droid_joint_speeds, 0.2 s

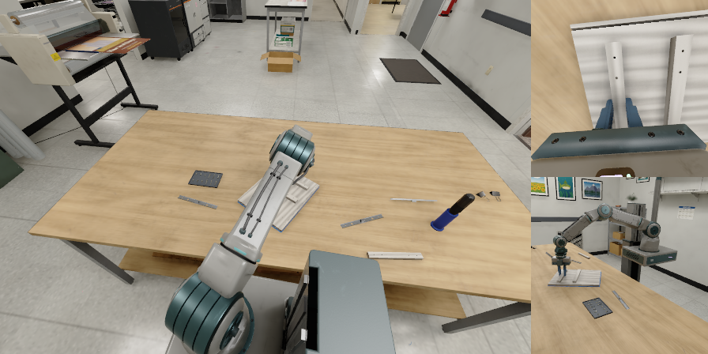R joints 111 68 20 62 -24 53 -59, -60 -648 30, 0 1 -100, 49 87 1, 22. Torso joints 536. Base. Head -80 47. Camera -63 71 788, 12 -67 -73, -98 -17 0

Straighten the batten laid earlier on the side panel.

[0.00, 0.00, 0.00, 0.00, 0.00, 0.00, 0.00, 0.64, 0.000, 0.000, 0.000, 0.00, 0.00, 0.00]
